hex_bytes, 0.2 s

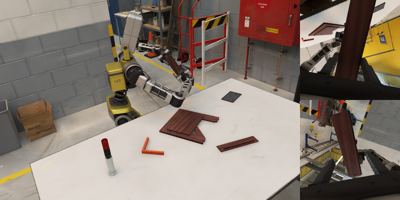R 147 794 1863, -29 -4 95, -83 50 -24, 80. L 95 736 1938, 47 23 -85, 81 -49 31, 57. Base. Camera 982, -5 49 87, 99 11 0

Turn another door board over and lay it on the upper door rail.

7FA7EF74685D8367FE4587E581F8B08627C881492C8D780A873
